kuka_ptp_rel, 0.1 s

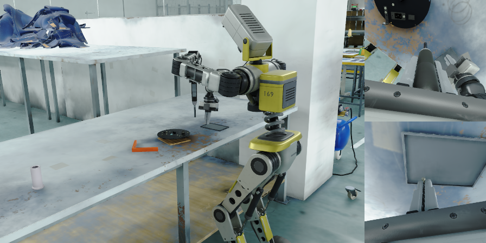R joints 87 43 -111 86 -79 59 112, 480 -201 34, -2 22 -98, -96 -26 -4, 2. L joints 100 -3 -91 65 -79 93 100, 467 -72 232, -1 -1 -100, 53 -85 0, 30. Torso joints 377. Base. Camera -794 1528 649, 62 -73 -27, -77 -64 -3

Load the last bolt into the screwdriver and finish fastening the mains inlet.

R: PTP_REL {A1 -0.77, A2 1.16, A3 1.97, A4 0.37, A5 1.68, A6 -0.17, A7 -9.06}
R: GRIP(0.0)
L: GRIP(20.3)
